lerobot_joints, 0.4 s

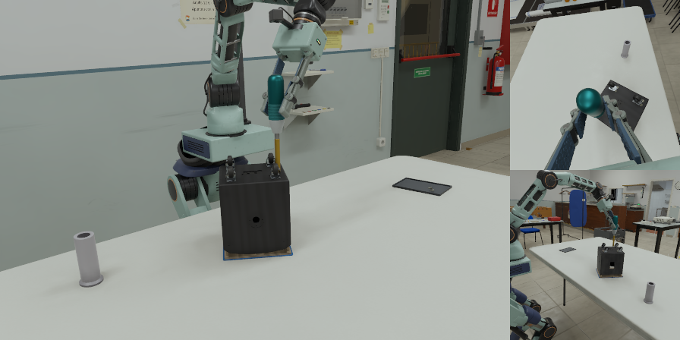R joints 23 33 25 69 131 -74 -97, 630 -237 1086, 14 -56 -82, -97 -26 1, 35. Torso joints 279. Base. Camera 1351 -810 1216, -79 55 -28, 59 81 -5
{"j1.pos": 23.5, "j2.pos": 33.0, "j3.pos": 25.3, "j4.pos": 69.1, "j5.pos": 131.0, "j6.pos": -74.4, "j7.pos": -96.8, "grip.pos": 25, "t1.pos": 279.0, "forward.pos": 0.0, "left.pos": 0.0, "turn_left.pos": 0.0}

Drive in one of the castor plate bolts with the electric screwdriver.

{"j1.pos": 23.6, "j2.pos": 32.9, "j3.pos": 25.3, "j4.pos": 69.7, "j5.pos": 130.9, "j6.pos": -73.8, "j7.pos": -96.4, "grip.pos": 18, "t1.pos": 278.9, "forward.pos": 0.1, "left.pos": 0.1, "turn_left.pos": 0.0}
